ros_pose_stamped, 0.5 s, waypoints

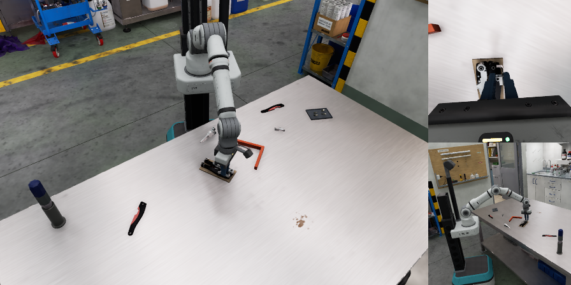R 743 16 50, 2 -3 -100, 82 -58 3, 15. Base. Camera 1509 -167 979, -70 13 -70, 16 99 2
pose: {position: {x: 0.7434, y: 0.0163, z: 0.0501}, orientation: {x: 0.888, y: 0.459, z: 0.004, w: 0.017}}
gripper: {position: 0.0149}
base: {forward: 0.0000, left: 0.0000, turn_left: 0.000}

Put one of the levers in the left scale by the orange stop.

pose: {position: {x: 0.7434, y: 0.0166, z: 0.0457}, orientation: {x: 0.888, y: 0.459, z: 0.004, w: 0.017}}
gripper: {position: 0.0094}
